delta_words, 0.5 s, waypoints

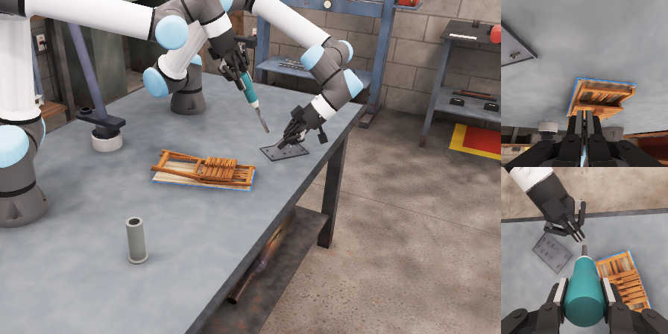R -8 454 1272, 44 90 2, -42 23 -88, 34. L 122 664 1288, -69 72 -5, 8 1 -100, 2. Camera 772, 2 51 86, 100 -3 0

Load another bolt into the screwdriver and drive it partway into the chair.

R right 16 down 20 away 3 tipaway 1 cw 1 tipright 1 close 34 L right 0 close 2
